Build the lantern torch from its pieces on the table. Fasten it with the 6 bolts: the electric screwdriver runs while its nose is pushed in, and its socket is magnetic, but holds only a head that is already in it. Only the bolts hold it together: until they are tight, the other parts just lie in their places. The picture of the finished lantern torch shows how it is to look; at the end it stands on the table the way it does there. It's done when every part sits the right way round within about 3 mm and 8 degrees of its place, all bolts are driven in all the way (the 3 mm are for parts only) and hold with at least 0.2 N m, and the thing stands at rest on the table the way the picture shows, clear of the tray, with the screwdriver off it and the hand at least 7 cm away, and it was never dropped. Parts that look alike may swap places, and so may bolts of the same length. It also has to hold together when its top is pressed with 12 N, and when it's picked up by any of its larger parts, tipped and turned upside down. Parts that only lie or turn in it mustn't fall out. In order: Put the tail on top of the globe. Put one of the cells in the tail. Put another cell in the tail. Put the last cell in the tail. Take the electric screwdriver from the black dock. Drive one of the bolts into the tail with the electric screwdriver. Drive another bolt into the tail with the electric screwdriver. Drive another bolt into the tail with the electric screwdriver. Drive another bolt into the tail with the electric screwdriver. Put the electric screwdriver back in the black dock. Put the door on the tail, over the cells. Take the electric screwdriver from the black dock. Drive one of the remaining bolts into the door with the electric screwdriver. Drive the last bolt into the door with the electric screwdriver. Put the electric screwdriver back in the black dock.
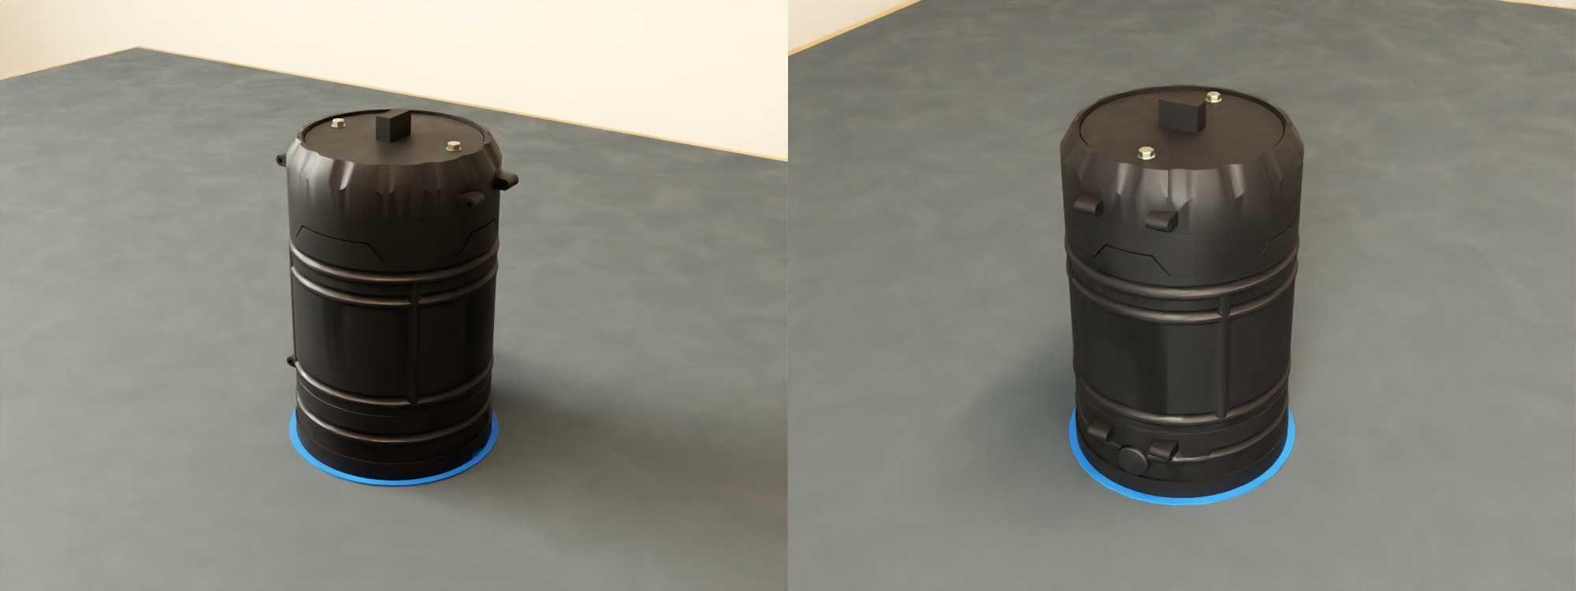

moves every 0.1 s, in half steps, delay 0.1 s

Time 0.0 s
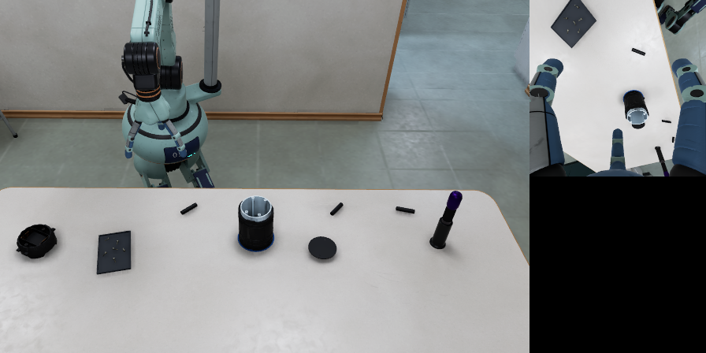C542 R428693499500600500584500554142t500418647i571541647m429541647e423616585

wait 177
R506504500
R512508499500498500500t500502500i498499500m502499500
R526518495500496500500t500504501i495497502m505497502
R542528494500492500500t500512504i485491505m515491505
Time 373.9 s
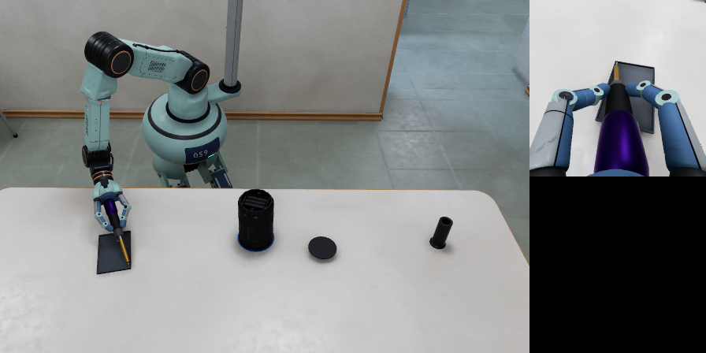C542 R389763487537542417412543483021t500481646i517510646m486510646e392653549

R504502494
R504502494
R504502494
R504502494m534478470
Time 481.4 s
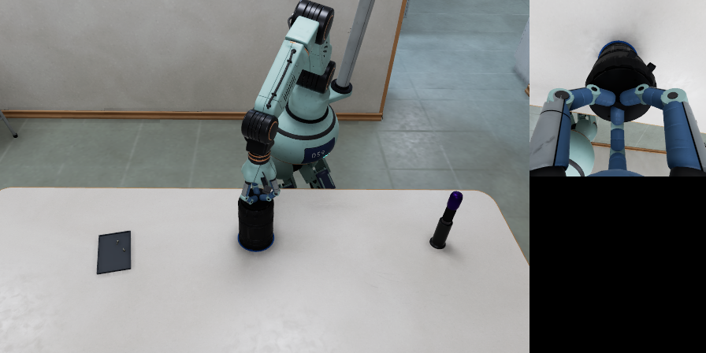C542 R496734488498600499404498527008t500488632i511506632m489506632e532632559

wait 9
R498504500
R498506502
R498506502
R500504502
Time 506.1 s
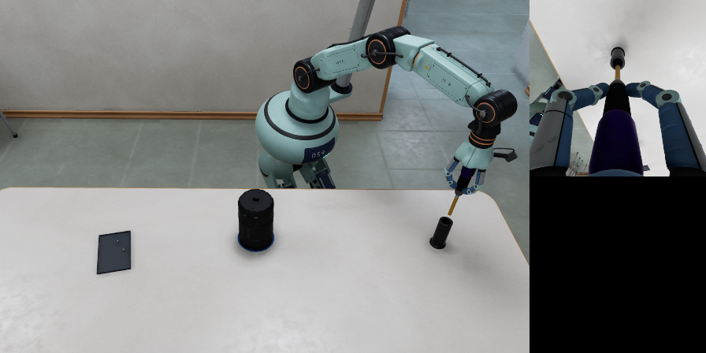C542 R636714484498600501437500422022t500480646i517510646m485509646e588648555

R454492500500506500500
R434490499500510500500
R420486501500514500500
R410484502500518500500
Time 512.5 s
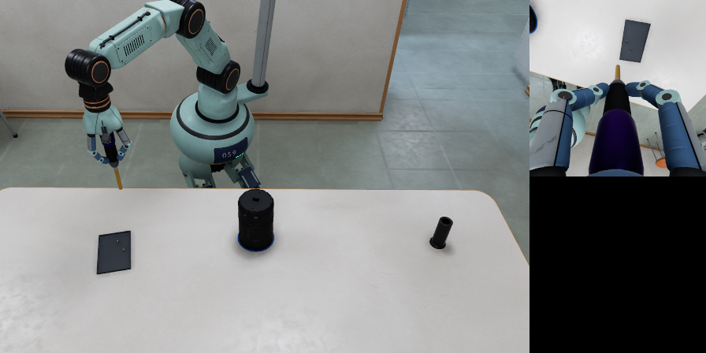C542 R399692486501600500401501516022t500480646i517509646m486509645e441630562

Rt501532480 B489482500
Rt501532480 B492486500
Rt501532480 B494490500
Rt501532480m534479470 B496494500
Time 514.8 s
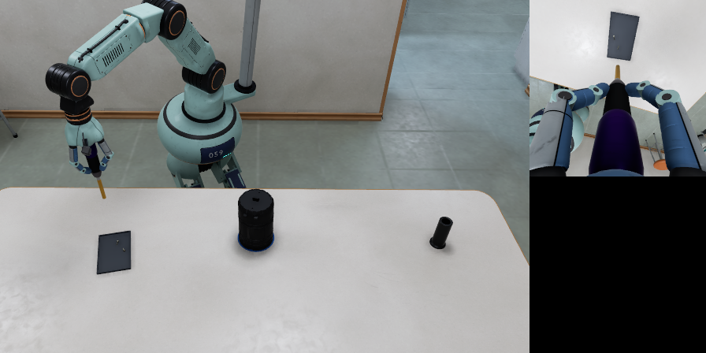C542 R387703486501600500401501516022t500480646i517509646m485508645e430631561

R500588502t501532480
R498590502t501532480
R498592500t501532480
R500584500t501532480
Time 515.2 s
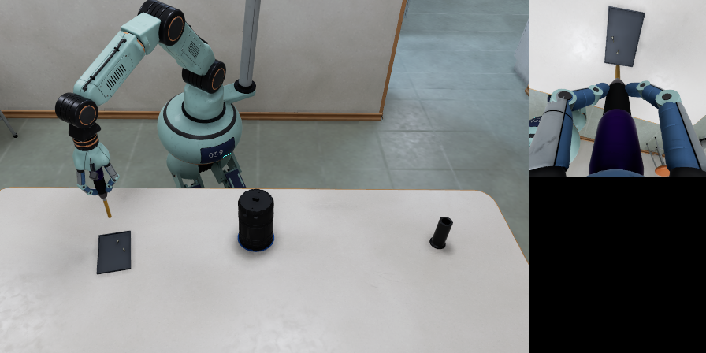C542 R387723486501600500401501516022t500480646i517509646m485508645e429634557

R502570500t501532480m533479471
R504552502t501532480
R502534502t501532480
R500518502t501532480
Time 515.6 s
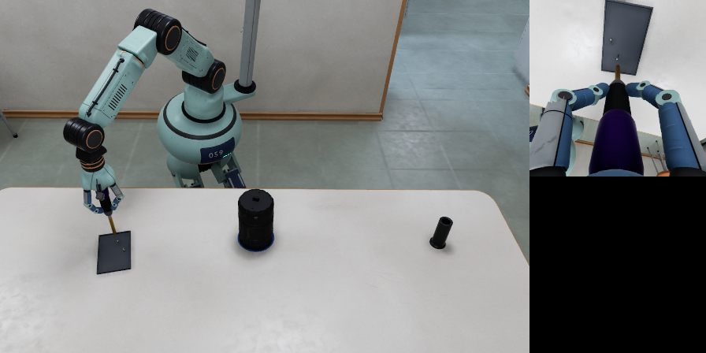C542 R387740486501600500401501516022t500480646i517509646m485508645e427638553

R500506502t501532480
Rt501532480
Rt501532480
Rt501532480
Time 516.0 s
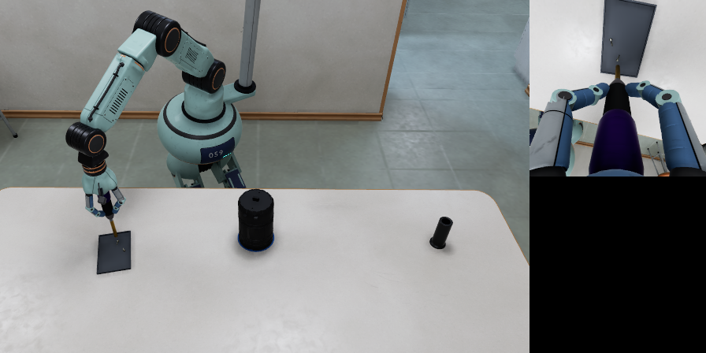C542 R387742486501600500401501516022t500480646i517509646m485508645e427639552

Rt501532480
Rt501532480
Rt501532480
Rt501532480
Rt501532480
Rt501532480i462475464
Rt501532480
R500498498t501532480
R502500492t501532480
R504502488t501532480
R507504486t501532480
R504506488t501532480
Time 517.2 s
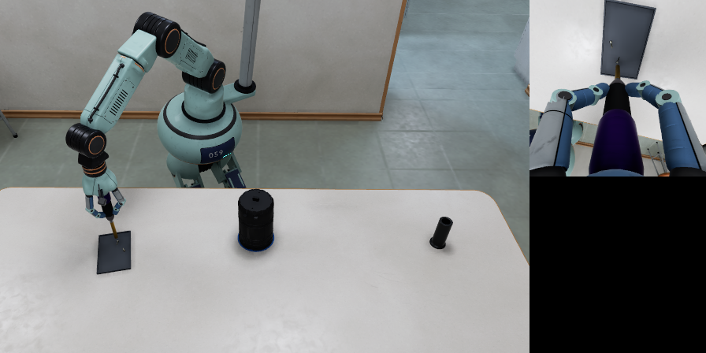C542 R388743485501600500401501516022t500480646i517509646m485508645e427640551

R502508494t501532480
R502506500500504500500t501532480
R502502502500520500500t501532480
R502500500500538500500t501532480
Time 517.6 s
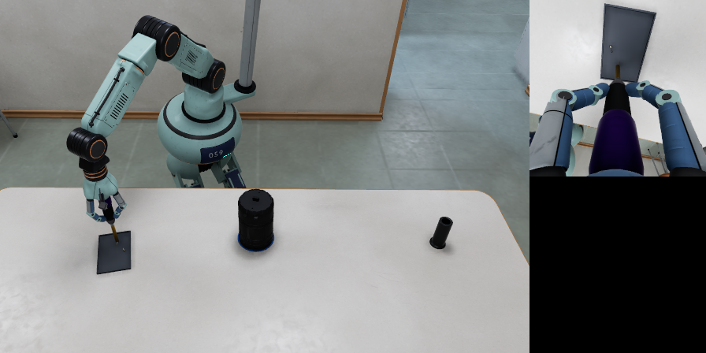C542 R388745483501600500402501518022t500480646i517509646m485508645e426641550

R502498500500548500500t501532480
R502498500500544500500t501532480m532479472
R500498500498526500500t501532480
Rt501532480
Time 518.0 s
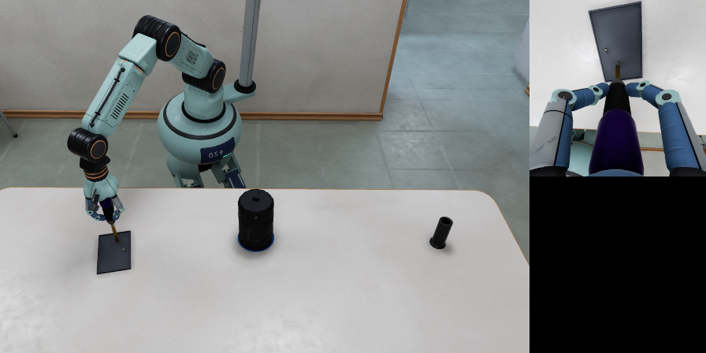C542 R389745483501600500412501547022t500480646i517509646m485508645e427641550

Rt501532480
Rt501532480
Rt502532480
Rt502532480
Rt502532480
Rt502532480
Rt502532480
Rt502532480
Rt502532480
Rt502532480
Rt502532480
Rt502532480i462475463
R500496500t502532480
R500494496502500500500t502532480
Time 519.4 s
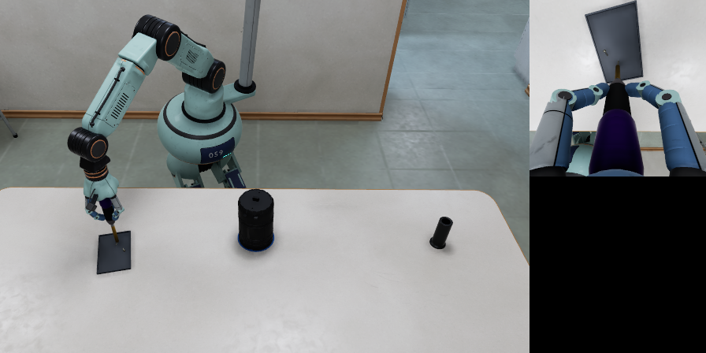C542 R389745483501600499413501550022t500480646i517509646m485508645e427641550

R498496490t502532480
R497500484t502532480
R495500476t502532480
R491500470t502532480
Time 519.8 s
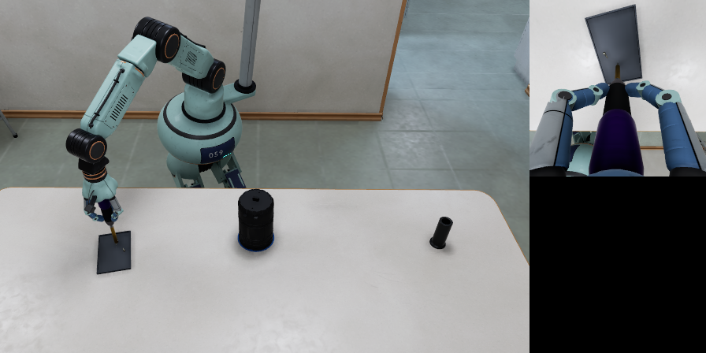C542 R388744482501600500413500550022t500480646i517509646m485508645e426643549

R489498466t502532480
R491498466t502532480
R491498464t502532480
R491500464t502532480
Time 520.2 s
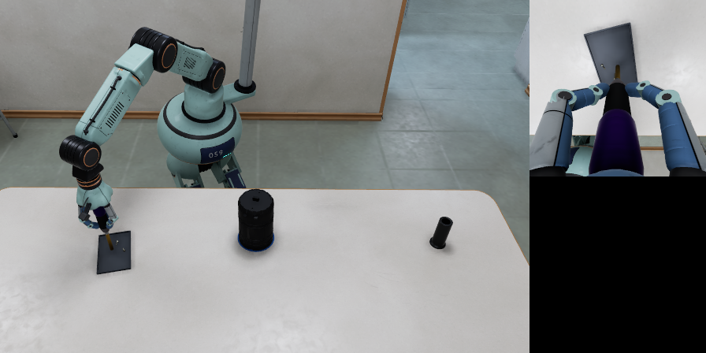C542 R386744474501600500413500550022t500480646i517509646m485508645e424648545

R491500466t502532480
R491500466t502532480m532480473
R491498466498500500500t502532480
R493498468498496500500t502532480
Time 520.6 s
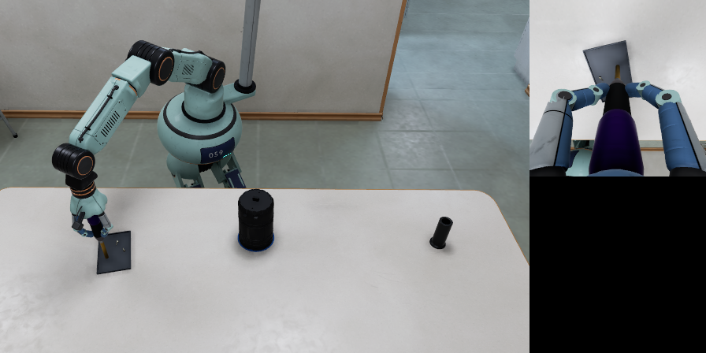C542 R385744467501600500413500550022t500480646i517509646m485508645e421656540

R493498474498488500500t502532480
R491498480500478500500t502532480
R489498484500472500500t502532480
R489498486500472500500t502532480
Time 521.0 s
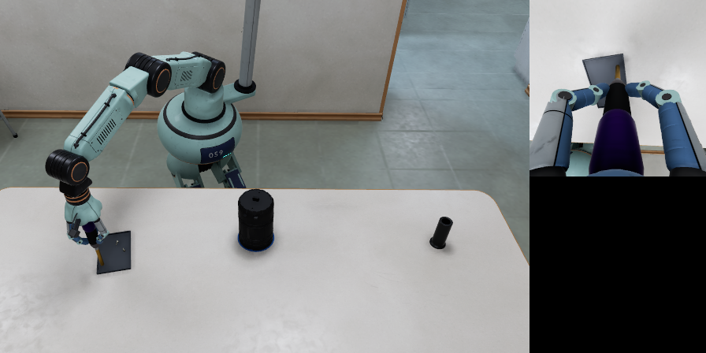C542 R383744460501600500409501542022t500480646i517509646m485508645e419663537

R490500488500480500500t502532480
R492498490498490500500t502532480
R496498494t502532480
R500496498500498500500t502532480
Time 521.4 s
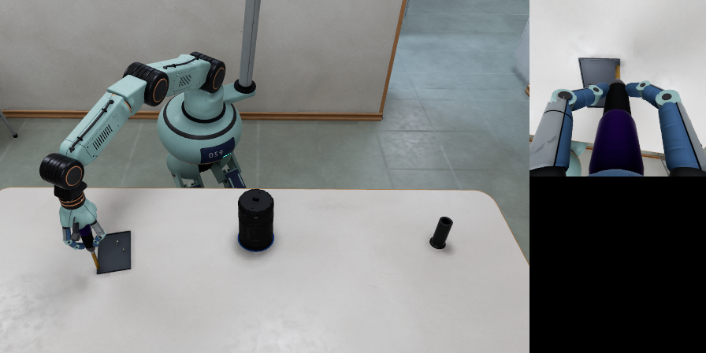C542 R381745457501600500404501528022t500480646i517509646m485508645e417669535

R502492502t502532480
R502488506t502532480
R499484518t502532480
R497484524t502532480
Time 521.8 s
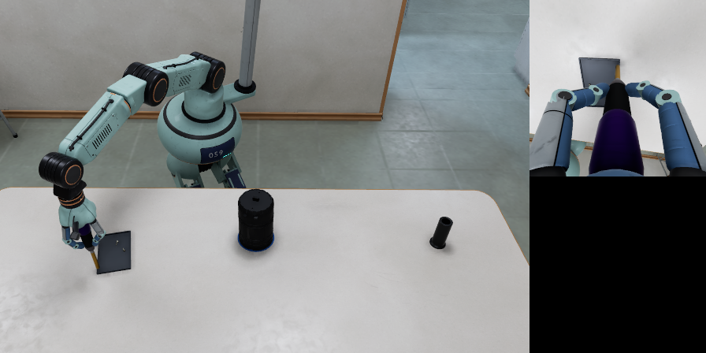C542 R381743458501600500404501527022t500480646i517509646m485508645e417668536

R497490516t502532480
Rt502532480
Rt502532480m531480473
Rt502532480
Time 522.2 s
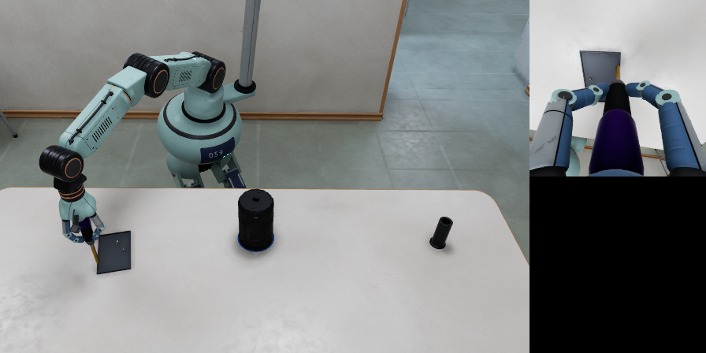C542 R380742461501600500404501527022t500480646i517509646m485508645e418663538

Rt502532480
Rt502532480
Rt502532480
Rt502532480
Rt502532480
Rt502532480
Rt502532480m531480474
Rt502532480
Rt502532480
R502498502500498500500t502532480
R504498502500492500500t502532480
R506496504500480500500t502532480
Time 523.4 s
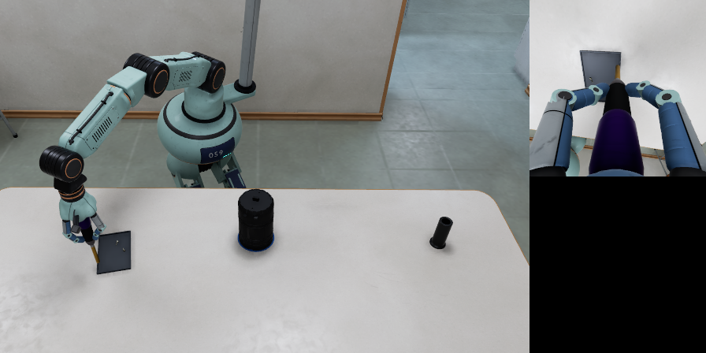C542 R380742461501600500403501526022t500480646i517509646m485508645e418663538

R508494506500466500500t502532480
R510492506498452500500t502532480
R510494506498442500500t502532480
R510494504500436500500t502532480
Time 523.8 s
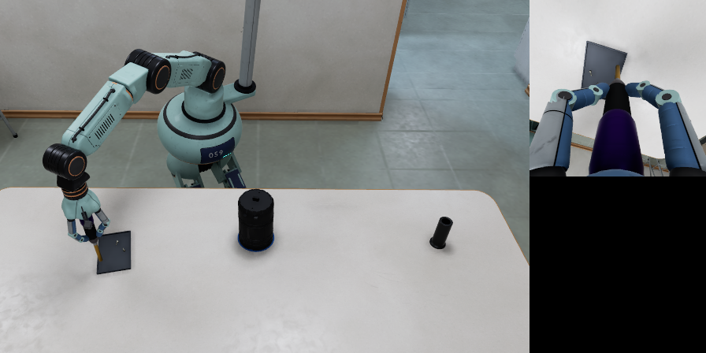C542 R382741462501600499400501496022t500480646i517509646m485508645e419660539

R508496504500436500500t502532480
R508498506500436500500t502532480
R510498508500436500500t502532480
R510498506500436500500t502532480
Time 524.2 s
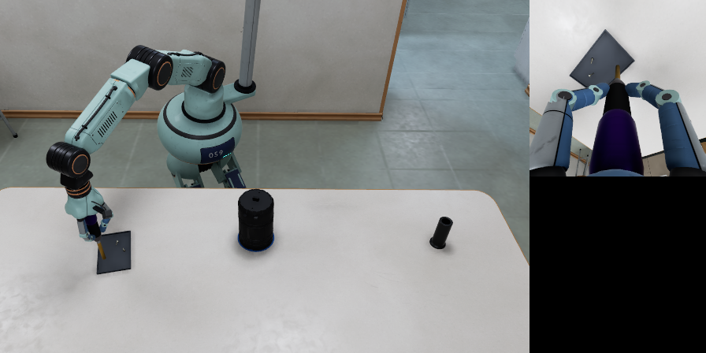C542 R384741463501600500410501455022t500480646i517509646m485508645e421658540

R512498506500436500500t502532480
R512498506500436500500t502532480
R514498507500436500500t502532480
R514496507500436502500t502532480
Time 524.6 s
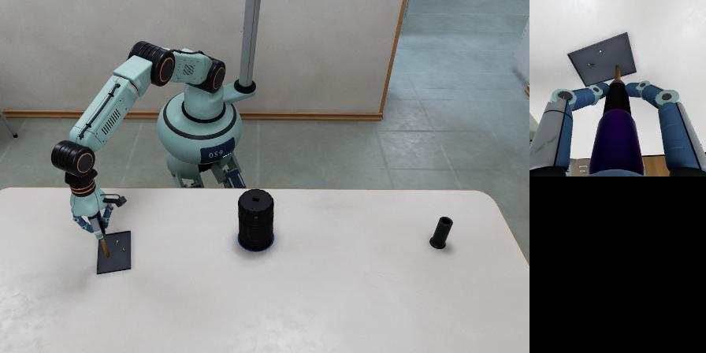C542 R387741465501600500447500415022t500480646i517509646m485508645e422655540

R514498509500434502500t502532480m531481474
R514498509500436500500t502532480
R514498507500436500500t502532480
R514498507500436500500t502532480
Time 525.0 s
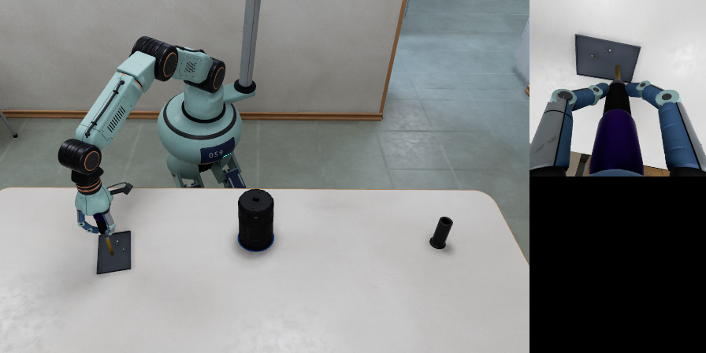C542 R389741466500600500487500401022t500480646i517509646m485508645e425652542

R512498506502436500500t502532480
R512498506502436500500t502532480
R514498507500436500500t502532480
R514498507500438500500t502532480
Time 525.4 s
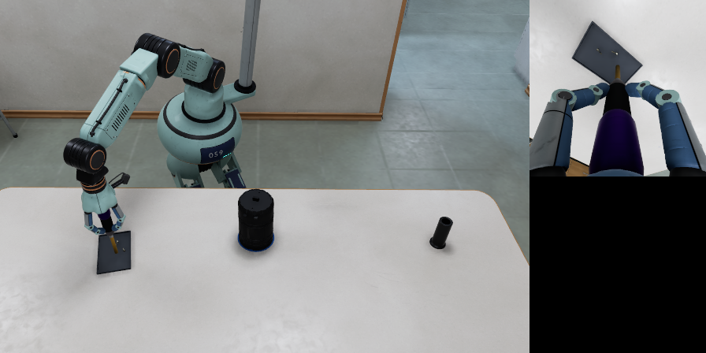C542 R392741468500600500541500409022t500480646i517509646m485508645e426650543

R514500509500436500500t502532480
R512500506500434500500t502532480m531481475
R510500506502436500500t502532480
R510502506502436500500t502532480
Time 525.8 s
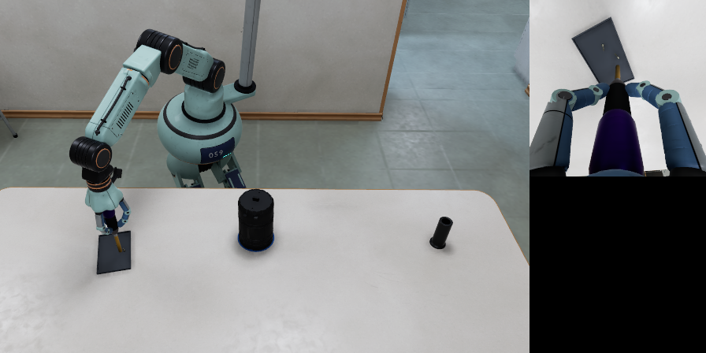C542 R395741469500600500579500439022t500480646i517509646m485508645e428648544

R510502506500436500500t502532480
R510502504500440500500t502532480
R510502504500444500500t502532480
R506502502500454500500t502532480
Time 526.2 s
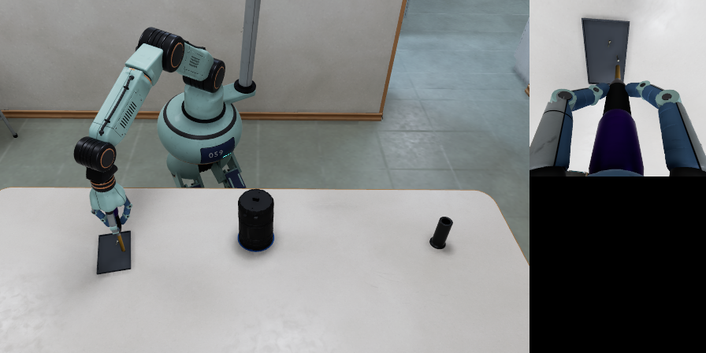C542 R397742470499600500598501481022t500480646i517509646m485508645e429647544

R504500502500470500500t502532480
R502500502500484500500t502532480
Rt502532480m530481475
Rt502532480
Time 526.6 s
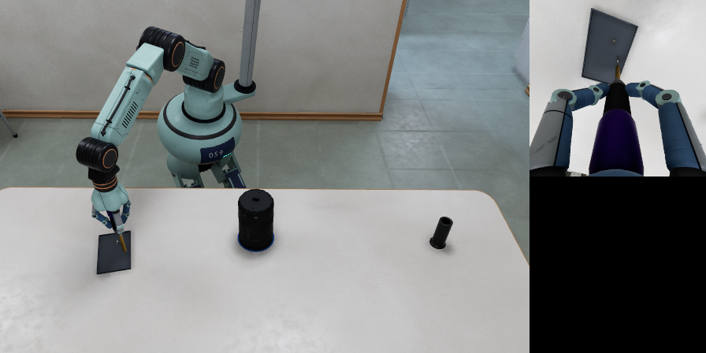C542 R398742471499600500600501501022t500480646i517509646m485508645e430646545

R500498500500500500500t502532480
Rt502532480
Rt502532480
Rt502532480
Rt502532480
Rt502532480
Rt502532480
Rt502532480
Rt502532480
Rt502532480
Rt502532480
Rt502532480
R496500506t502532480
R494502512t502532480
R494504512t502532480
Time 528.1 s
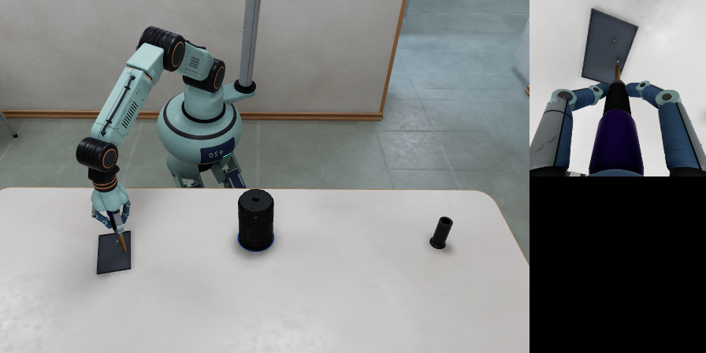C542 R397743471499600500600501501022t500480646i517509646m485508645e430646545

R494508510t502532480
R496508504t502532480
R498506500500504500500t502532480m530481476
R500504500500518500500t502532480
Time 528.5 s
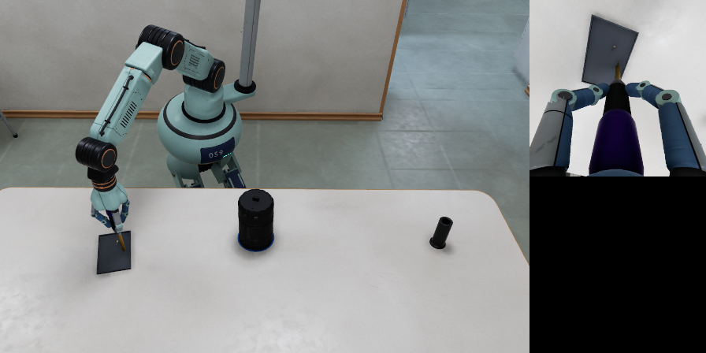C542 R396744473500600500600500501022t500480646i517509646m485508645e429646545

R500502500500536500500t502532480
R500502500500552500500t502532481i462474463
R498500500500562500500t502532481
R498500502500564500500t502532480
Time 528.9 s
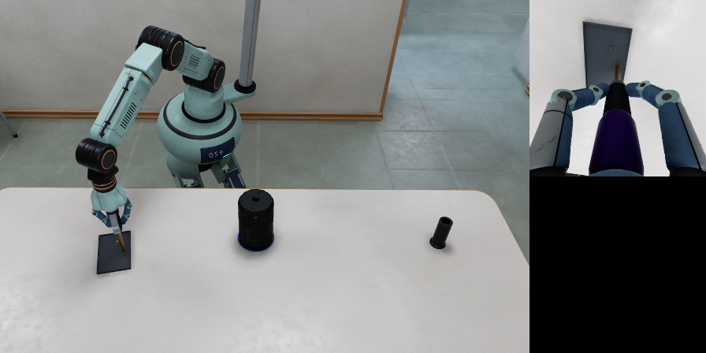C542 R396745473500600500598500482022t500480646i517509646m485508645e429646545

R498502502500566500500t502532480
R498502502500566500500t502532480
R498502500502564500500t502532480
R498500500500566500500t502532480
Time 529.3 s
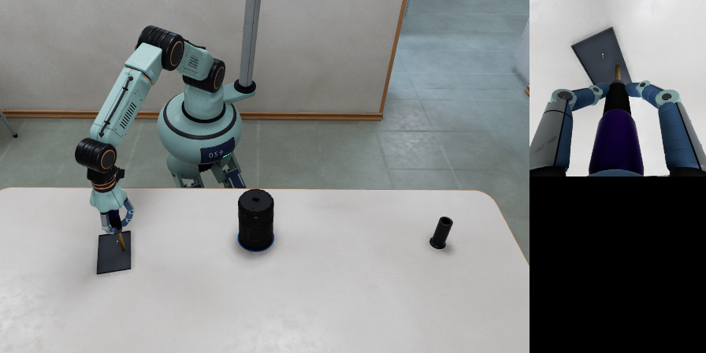C542 R396745473499600500574500433022t500480646i517509646m485508645e429646545

R498500500500568500500t502532480
R498500502500568500500t502532480
R500500500500566500500t502532480
R500500500500566500500t502532480
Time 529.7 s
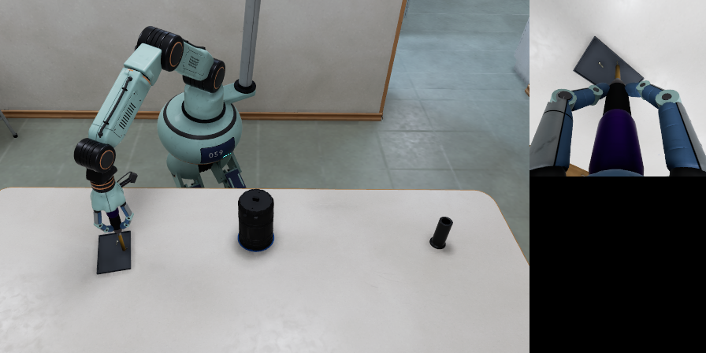C542 R395745474500600501537501407022t500480646i517509646m485508645e429646545

R498500502500566500500t502532480m530482476
R498500502500566500500t502532480
R500500502500566500500t502532480i463475464
R500500502498566500500t502532480
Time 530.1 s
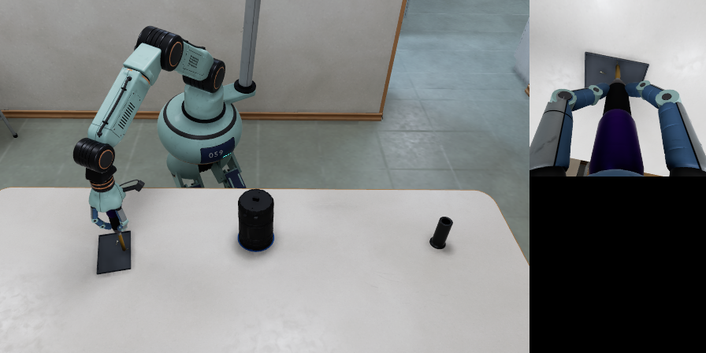C542 R395745474500600501488501401022t500480646i517509646m485508645e429646545

R500500502498568500500t502532480
R500500502500566500500t502532480i462475463
R502500502500564500500t502532480
R502502502500566500500t502532479m529481476
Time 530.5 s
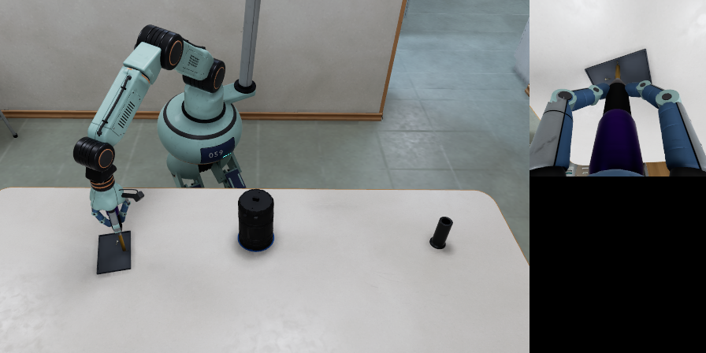C542 R395745474501600500437501423022t500480646i517509646m485508645e429646546

R502502502500566500500t502532479
R502502502500568500500t502532480
R502500500500564500500t502531481
R500500500500558500500t502531481i463475464
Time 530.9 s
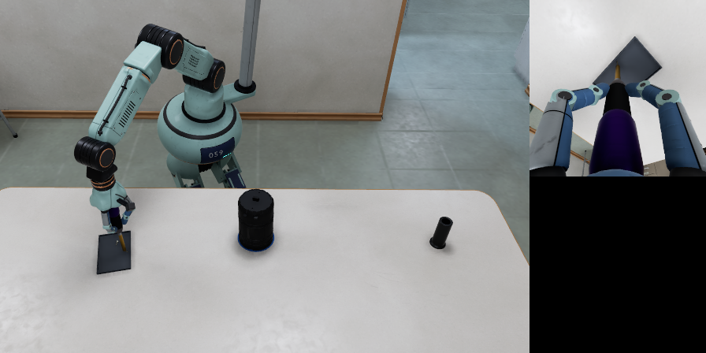C542 R395745475501600500407500463022t500480646i517509646m485508645e429645546

R500500500500546500500t502532480i462475463
R500500500500524500500t502532481
Rt502532481
Rt502531480
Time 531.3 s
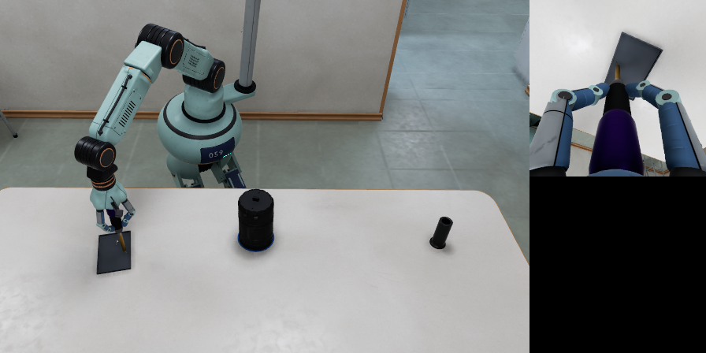C542 R396745475501600500400501495022t500480646i517509646m485508645e429645546

Rt502532480
Rt502532480i462474463m529482477
Rt502532480
Rt502532481
Rt502532480
Rt502532480
Rt502532480
Rt502532481
Rt502532481
Rt502532480
R498498502t502532480
R498498500t502532480
R500498492t503532480
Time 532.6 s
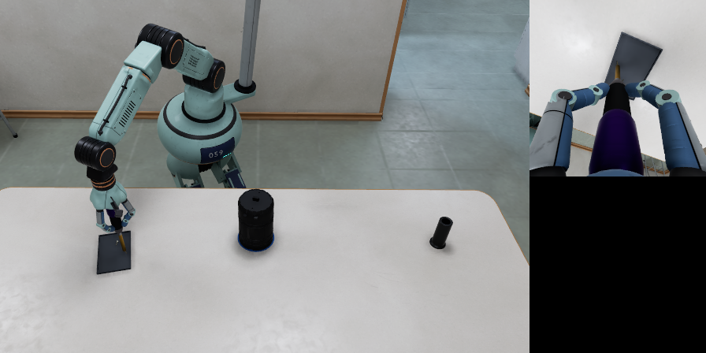C542 R395745475501600500400501495022t500480646i517509646m485508645e429645546

R505498480t503532480
R507500470t503532480
R509498466t503532480
R509498464t502532480
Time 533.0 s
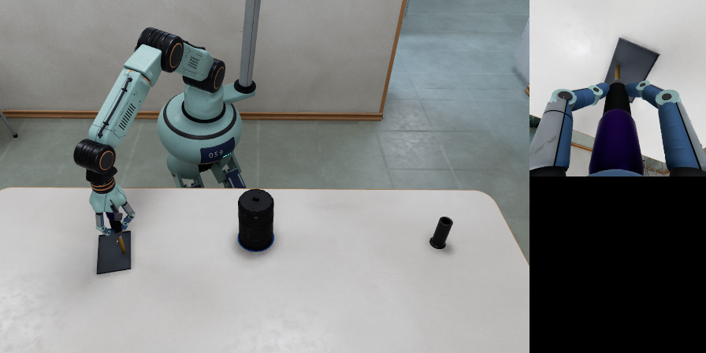C542 R396745471501600500400501495022t500480646i517509646m485508645e429648544

R511498468500506500500t502532480
R513500478500516500500t502532480
R515500487498524500500t502532480
R514500491498528500500t502532480
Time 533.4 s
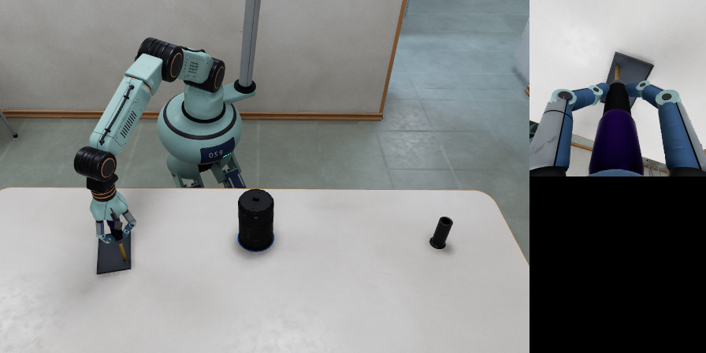C542 R399745464500600500400500501022t500480646i517509646m485508645e429653540

R514502491500526500500t502532480
R514502491500516498500t502532480
R510500492500508498500t502533479i463474464
R506498496t502533479i464474465
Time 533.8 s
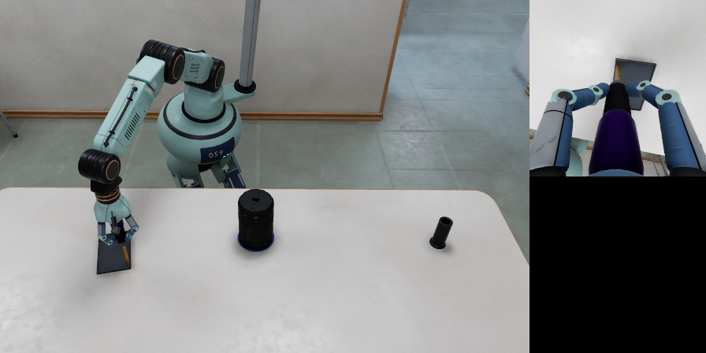C542 R401745463500600500402500518022t500480646i517509646m485508645e430654539

R502496498t502533479
R498492500t503532479
R494488508t503532479
R489484522t503531481i463475464
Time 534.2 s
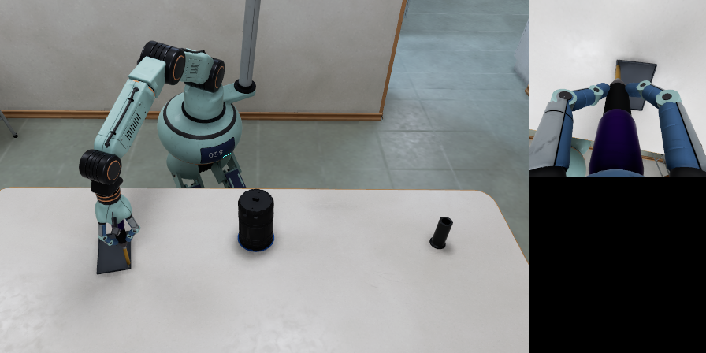C542 R402744462500600500402500520022t500480646i517509646m485509645e430654539

R489486524t503531481
Rt503531481
Rt503532480i462474463
R500498500t503532480
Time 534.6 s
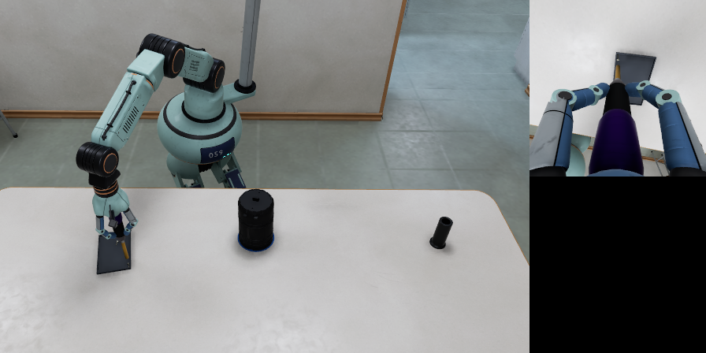C542 R400742465501600499402501520022t500480646i517509646m485508645e430650542

Rt503531481
Rt503531481i463475464
Rt503531481
Rt503532480
Rt503532480i462474463
Rt503532480
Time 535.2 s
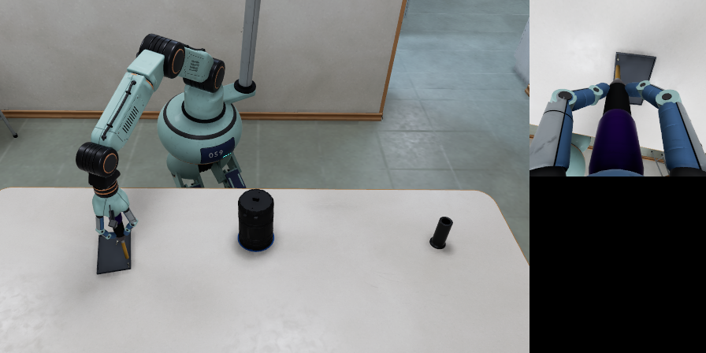C542 R400742465501600500402501520022t500480646i517509646m485508645e430650542

Rt503531481i463475464
Rt503531481
Rt503531481
Rt503532480i462474463
Rt503532480
Rt503531480
Rt503531481i463475464
Rt503531481
Rt503532480
Rt503532480i462474463
Rt503532480
Rt503531481
Rt503531481i463475464
Rt503531481
Rt503532480
Rt503532480i462474463
Rt503532480
R498498504496500498500t503531481
R494498512490500496500t503531481i463475464
R487498522482498491500t503531481
R485498531472496487500t503532480i462475463
